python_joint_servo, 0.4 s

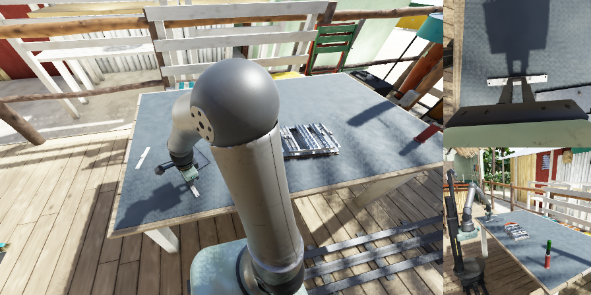R joints -37 18 -8 126 4 36 92, 384 193 26, 0 0 -100, 92 40 0, 17. Torso joints 379. Base. Camera 10 134 629, 66 -14 -74, -20 -98 0
arm.servo_j([-0.640, 0.316, -0.144, 2.204, 0.074, 0.625, 1.600])
arm.gripper.move(0.017)
torso.move(0.379)
base.move(0.000, 0.000, 0.000)

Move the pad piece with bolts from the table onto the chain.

arm.servo_j([-0.610, 0.232, -0.146, 2.192, 0.049, 0.718, 1.511])
arm.gripper.move(0.011)
